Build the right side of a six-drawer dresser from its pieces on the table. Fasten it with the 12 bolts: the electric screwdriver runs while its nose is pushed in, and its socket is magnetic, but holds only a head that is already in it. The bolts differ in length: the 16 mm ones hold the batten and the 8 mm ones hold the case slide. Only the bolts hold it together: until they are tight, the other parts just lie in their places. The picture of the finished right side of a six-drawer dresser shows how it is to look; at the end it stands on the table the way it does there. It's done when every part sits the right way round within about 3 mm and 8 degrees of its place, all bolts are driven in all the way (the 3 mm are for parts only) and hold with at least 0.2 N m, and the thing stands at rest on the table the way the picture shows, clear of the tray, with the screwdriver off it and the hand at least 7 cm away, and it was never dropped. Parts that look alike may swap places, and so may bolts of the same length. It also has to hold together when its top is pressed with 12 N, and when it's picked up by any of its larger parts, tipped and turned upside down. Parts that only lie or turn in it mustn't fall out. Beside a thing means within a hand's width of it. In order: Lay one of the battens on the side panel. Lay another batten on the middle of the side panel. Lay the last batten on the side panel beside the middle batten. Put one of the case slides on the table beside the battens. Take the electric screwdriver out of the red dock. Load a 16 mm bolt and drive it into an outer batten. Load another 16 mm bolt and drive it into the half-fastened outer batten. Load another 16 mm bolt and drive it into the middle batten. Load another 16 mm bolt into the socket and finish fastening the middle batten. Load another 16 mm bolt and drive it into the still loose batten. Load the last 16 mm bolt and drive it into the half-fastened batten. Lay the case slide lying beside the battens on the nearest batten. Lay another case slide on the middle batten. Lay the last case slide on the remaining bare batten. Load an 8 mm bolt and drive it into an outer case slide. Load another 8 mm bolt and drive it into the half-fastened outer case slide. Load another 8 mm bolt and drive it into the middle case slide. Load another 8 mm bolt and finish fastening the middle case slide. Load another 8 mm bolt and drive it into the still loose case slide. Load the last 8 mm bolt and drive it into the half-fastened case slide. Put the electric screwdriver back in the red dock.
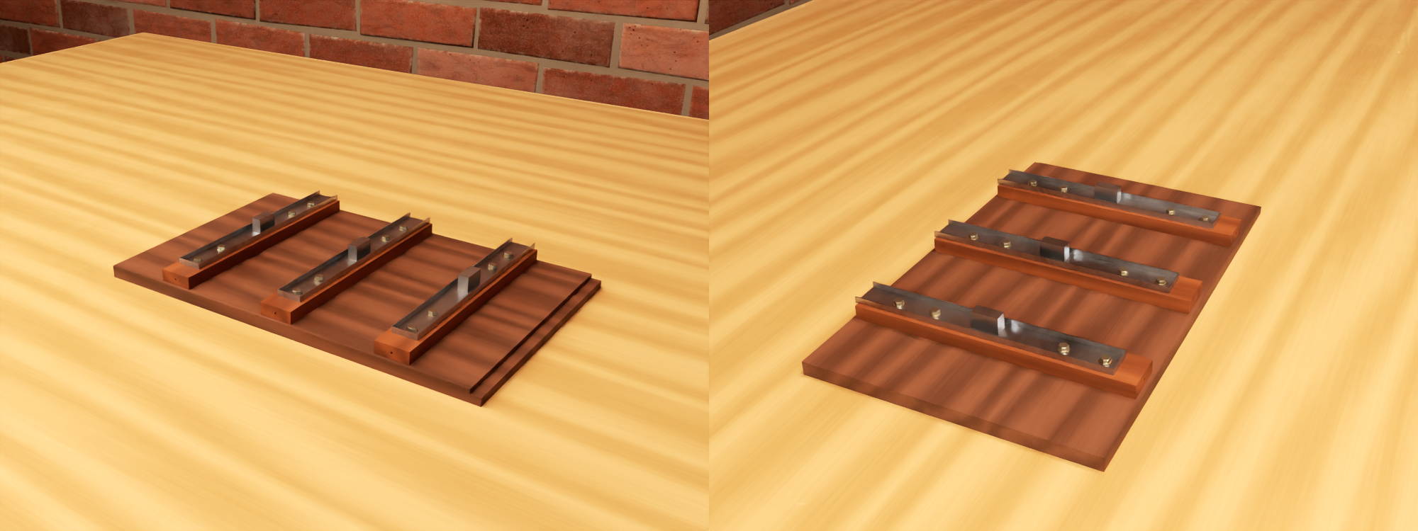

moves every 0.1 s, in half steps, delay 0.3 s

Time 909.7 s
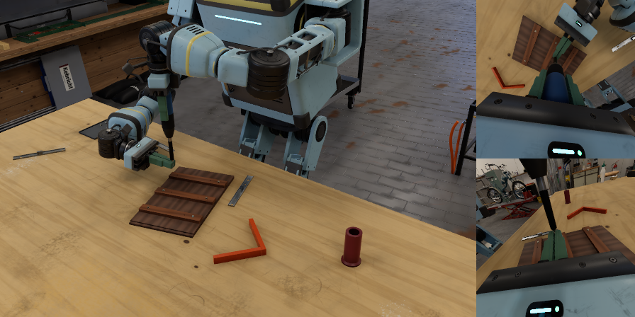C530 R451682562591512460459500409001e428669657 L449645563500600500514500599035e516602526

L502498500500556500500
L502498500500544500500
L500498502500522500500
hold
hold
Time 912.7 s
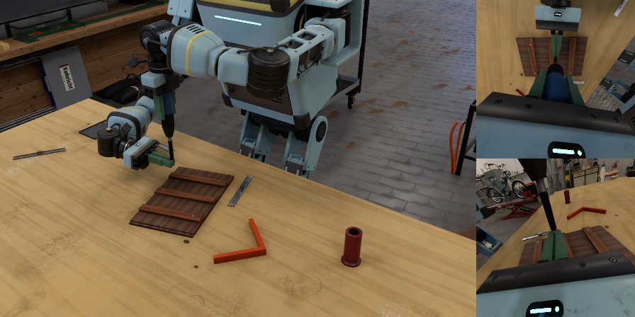C530 R450682562591513460459500409002e428669657 L450645563500600500551500586035e516602526

L500500498500436500500
L500500498500436500500
R500498500 L500500498500436500500e502500500
L500500498500438502500
L500500498500456502500
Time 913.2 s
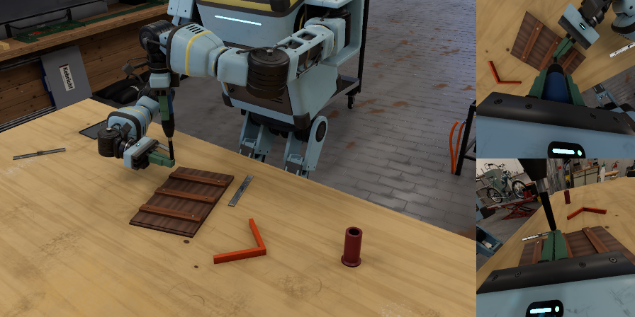C530 R451682562591513460459500409001e428669657 L449645562500600500486500599035e516602526

L500500500500480500500
hold
hold
L500500500
hold
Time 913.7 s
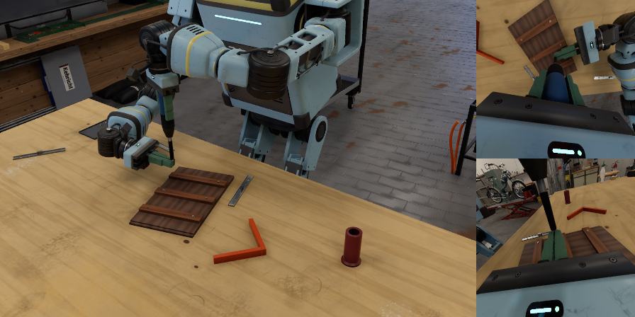C530 R451682562591513460459500409001e428669657 L449644562500600500450500587035e516602526

hold
hold
R500500500
R500502500
R500504500
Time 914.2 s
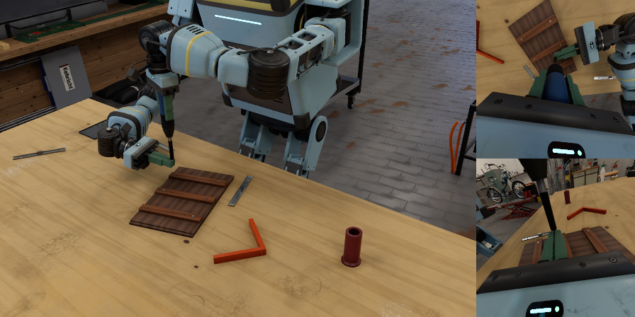C530 R451682562591513460459500409002e428669657 L449644562500600500450500587035e516602526

R500504500
hold
hold
hold
hold
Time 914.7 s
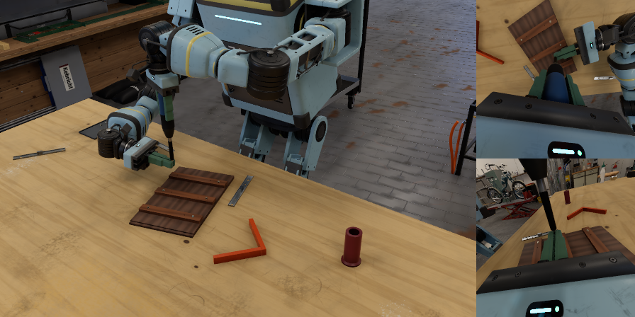C530 R451682562591512460459500409002e428669656 L449645562500600500450500587035e516603526

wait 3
R500498500
L500498500500504500500
R500498500 L500498502500524500500
L500498502500544500500
L500498502500554500500
L500498502500554500500
L500498502500554500500e500492498
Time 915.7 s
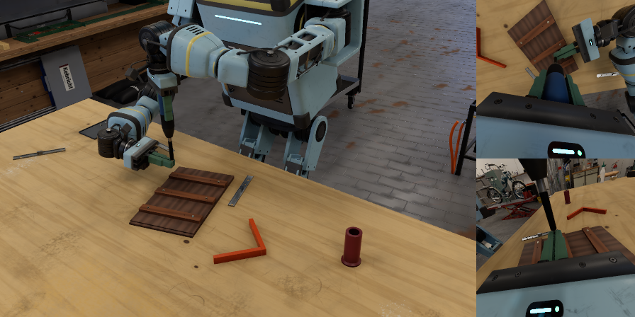C530 R451682562591512460459500409002e428669656 L449645562500600500461500592035e516602526

L500500502500550500500
L500498502500532500500
hold
hold
hold
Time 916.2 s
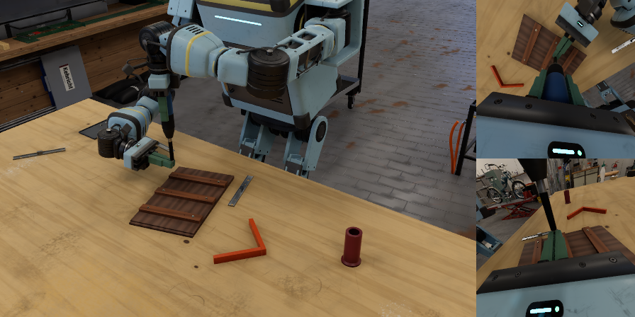C530 R451682562591513460459500409002e428669656 L449645562500600500509500600035e516602526

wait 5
R500502500
R502506498 L500498500502504500500
R502512496 L500498500502512500500
R502516494 L500498500500524500500
R502520492 L500498500498540500500
R504522490 L502498500500556500500
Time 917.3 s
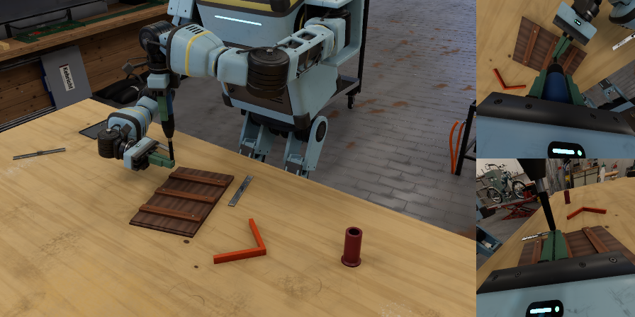C530 R451683562591512460459500409002e428669656 L449645563500600501513499599035e516602526

R504516492 L502498502500568500500
R502510494 L502498502500574500500e502492500
R500506496 L500498502500576500500
L500498502500572500500
L502502502500566500500
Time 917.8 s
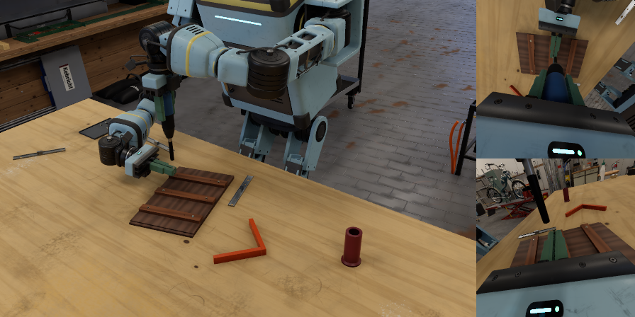C530 R451688560591512460459500409002e429668653 L450645563500600500558500581035e516601526

L502498500498556500500
L502496500498538500500
L502496500500522500500
L500498500
L500498500500502500500
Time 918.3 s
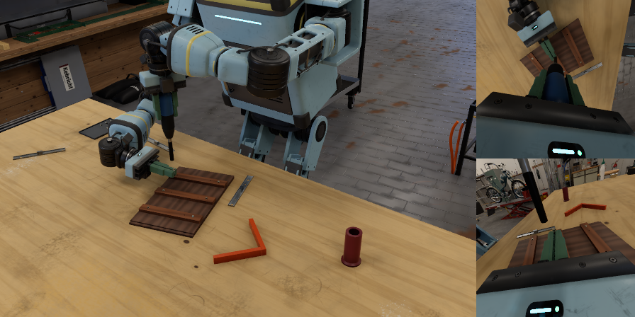C530 R451688559591512460459500409002e429668652 L450645563500600500594500534035e516601526

hold
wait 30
R500498502
R498492504
R498488508
R498484512e500506512
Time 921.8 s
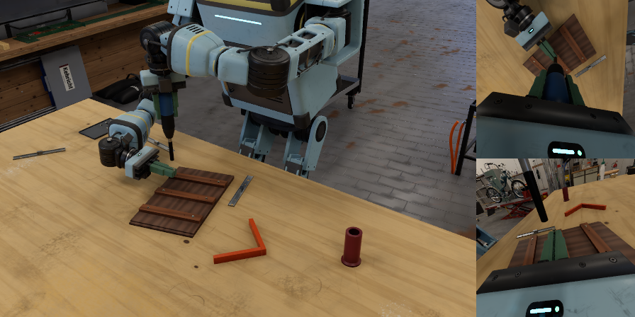C530 R451688559591512460459500409002e429668652 L450645563500600500596500528035e516601526

R498484514500498500500
R498486510
R498488504
R500490502
R500492502
